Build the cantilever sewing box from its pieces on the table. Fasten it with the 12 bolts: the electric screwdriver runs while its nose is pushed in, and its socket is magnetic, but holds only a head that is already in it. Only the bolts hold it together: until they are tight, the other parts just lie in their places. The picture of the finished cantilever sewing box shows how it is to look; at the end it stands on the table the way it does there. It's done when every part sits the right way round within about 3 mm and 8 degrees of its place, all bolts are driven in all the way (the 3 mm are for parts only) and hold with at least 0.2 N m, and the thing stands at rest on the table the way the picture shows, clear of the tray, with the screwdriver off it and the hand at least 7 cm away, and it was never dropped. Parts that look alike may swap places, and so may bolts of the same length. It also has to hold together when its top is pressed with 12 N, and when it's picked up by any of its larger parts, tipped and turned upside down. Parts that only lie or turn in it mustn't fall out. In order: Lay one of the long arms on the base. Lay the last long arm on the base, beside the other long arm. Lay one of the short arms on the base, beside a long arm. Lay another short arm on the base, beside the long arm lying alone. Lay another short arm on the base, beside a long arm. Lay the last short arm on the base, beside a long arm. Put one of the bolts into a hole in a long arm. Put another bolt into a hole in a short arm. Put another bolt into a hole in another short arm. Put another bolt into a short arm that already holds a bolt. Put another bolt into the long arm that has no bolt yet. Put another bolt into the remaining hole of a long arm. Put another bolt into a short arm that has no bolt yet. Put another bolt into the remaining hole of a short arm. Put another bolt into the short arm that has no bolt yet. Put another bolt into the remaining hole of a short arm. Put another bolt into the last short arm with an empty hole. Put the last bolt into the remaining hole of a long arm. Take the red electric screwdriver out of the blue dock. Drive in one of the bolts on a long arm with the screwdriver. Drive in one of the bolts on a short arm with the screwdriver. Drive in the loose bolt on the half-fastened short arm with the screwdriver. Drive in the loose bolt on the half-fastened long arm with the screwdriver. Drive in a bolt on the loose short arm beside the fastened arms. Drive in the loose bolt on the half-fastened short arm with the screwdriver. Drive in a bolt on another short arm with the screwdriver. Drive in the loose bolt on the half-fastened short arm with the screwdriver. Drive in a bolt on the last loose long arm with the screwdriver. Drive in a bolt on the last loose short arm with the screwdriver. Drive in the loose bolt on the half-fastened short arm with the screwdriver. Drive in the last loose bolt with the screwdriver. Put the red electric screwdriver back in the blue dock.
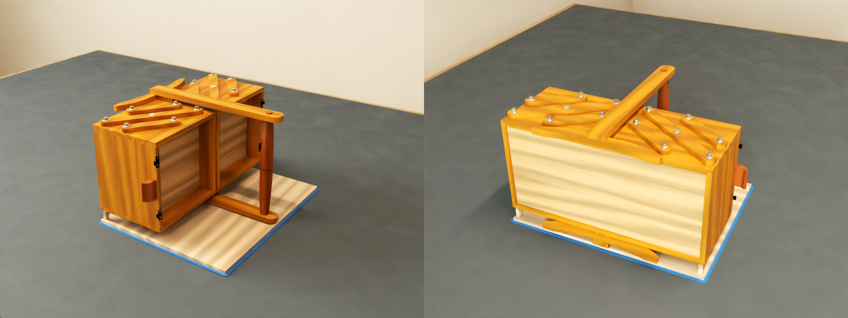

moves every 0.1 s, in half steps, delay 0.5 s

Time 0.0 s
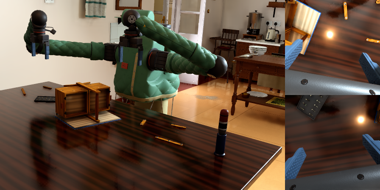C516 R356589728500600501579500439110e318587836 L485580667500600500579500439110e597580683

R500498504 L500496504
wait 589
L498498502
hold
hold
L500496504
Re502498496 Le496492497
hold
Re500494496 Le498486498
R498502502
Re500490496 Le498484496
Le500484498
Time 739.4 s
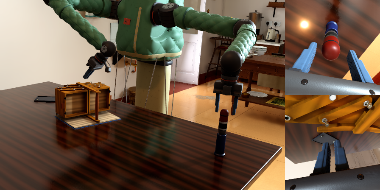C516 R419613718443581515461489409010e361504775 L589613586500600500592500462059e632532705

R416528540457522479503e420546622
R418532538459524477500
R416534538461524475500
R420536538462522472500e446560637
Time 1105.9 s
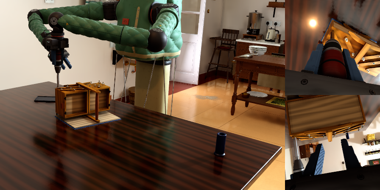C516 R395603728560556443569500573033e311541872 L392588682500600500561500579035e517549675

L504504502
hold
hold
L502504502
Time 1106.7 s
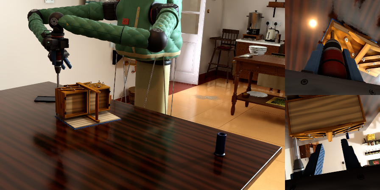C516 R395603728560556443569500573033e311541872 L392589682500600500561500579035e518549675

hold
hold
hold
hold
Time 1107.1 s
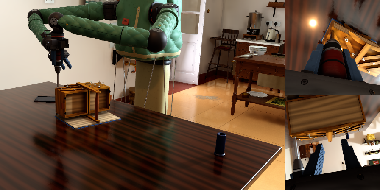C516 R395603728560556443569500573033e311541872 L392589682500600500561500579035e517549675

hold
hold
hold
hold
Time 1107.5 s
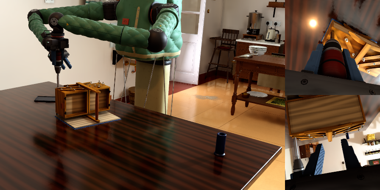C516 R395603728560556443569500573033e311541872 L392589682500600500561500579035e517549675

hold
hold
hold
hold
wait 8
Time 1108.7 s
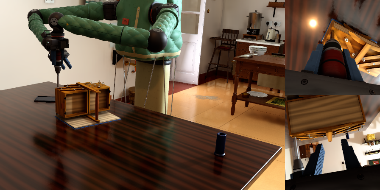C516 R395603728560556443569500573033e311541872 L392589682500600500561500579035e517549675

hold
hold
hold
hold
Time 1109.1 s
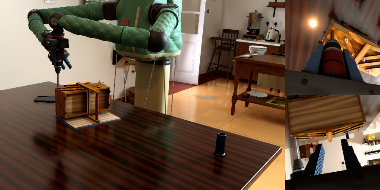C516 R395603728560556443569500573033e311541872 L392589682500600500561500579035e517549675

hold
hold
hold
hold
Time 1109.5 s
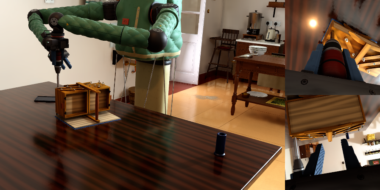C516 R395603728560556443569500573033e311541872 L392589682500600500561500579035e517549675

hold
hold
hold
hold
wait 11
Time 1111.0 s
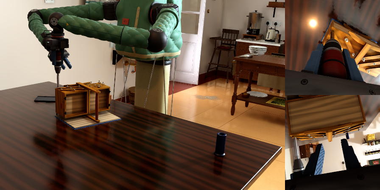C516 R395603728560556443569500573033e311541872 L392589682500600500561500579035e517549675

hold
hold
hold
hold
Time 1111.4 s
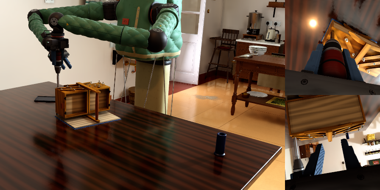C516 R395603728560556443569500573033e311541872 L392589682500600500561500579035e517549675

hold
hold
hold
hold
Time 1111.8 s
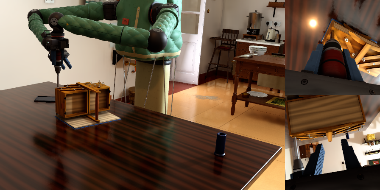C516 R395603728560556443569500573033e311541872 L392589682500600500561500579035e517549675

hold
hold
hold
hold
hold
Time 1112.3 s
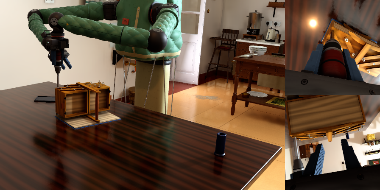C516 R395603728560556443569500573033e311541872 L392589682500600500561500579035e517549675

hold
hold
hold
hold
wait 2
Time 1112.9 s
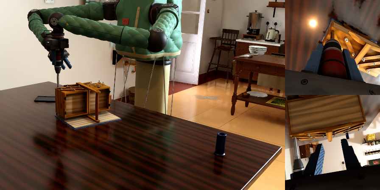C516 R395603728560556443569500573033e311541872 L392589682500600500561500579035e517549675

hold
hold
hold
hold
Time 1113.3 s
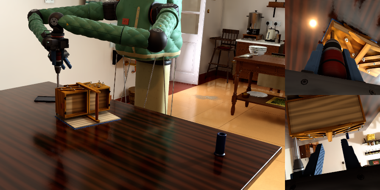C516 R395603728560556443569500573033e311541872 L392589682500600500561500579035e517549675

hold
hold
hold
hold
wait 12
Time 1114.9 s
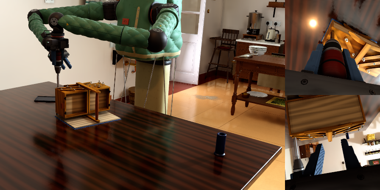C516 R395603728560556443569500573033e311541872 L392589682500600500561500579035e517549675

hold
hold
hold
hold
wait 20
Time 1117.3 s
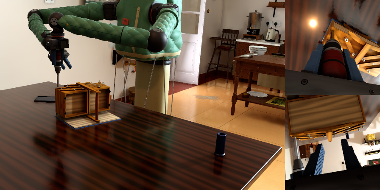C516 R395603728560556443569500573033e311541872 L392589682500600500561500579035e517549675

hold
hold
hold
hold
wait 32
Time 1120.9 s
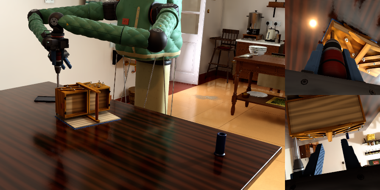C516 R395603728560556443569500573033e311541872 L392589682500600500561500579035e517549675

hold
hold
hold
hold
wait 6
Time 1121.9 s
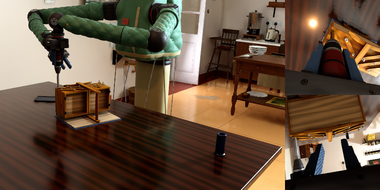C516 R395603728560556443569500573033e311541872 L392589682500600500561500579035e517549675

hold
hold
hold
hold
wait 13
